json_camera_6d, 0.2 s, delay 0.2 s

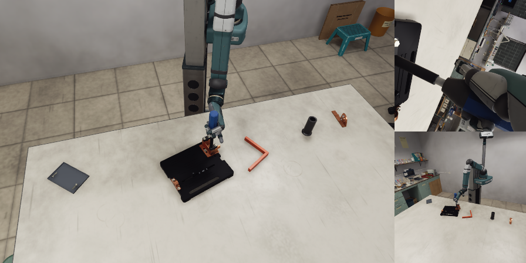R 24 21 1107, -69 72 -9, 66 58 -47, 0, tips 65 96 79, 21 36 84, 5 27 65. Base. Camera 1047, 0 -65 -76
{"arm": {"position": [0.024, 0.021, 1.107], "rotation": [0.286, 0.382, 0.879, 0.664, 0.583, -0.469], "gripper": 0.000, "thumb": [0.065, 0.096, 0.079], "index": [0.021, 0.036, 0.084], "middle": [0.005, 0.027, 0.065]}, "base": [0.000, 0.000, 0.000]}

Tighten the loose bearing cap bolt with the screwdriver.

{"arm": {"position": [0.022, 0.023, 1.111], "rotation": [0.285, 0.383, 0.879, 0.665, 0.581, -0.469], "gripper": 0.000, "thumb": [0.065, 0.095, 0.080], "index": [0.021, 0.036, 0.074], "middle": [0.005, 0.034, 0.057]}, "base": [0.000, 0.000, 0.000]}
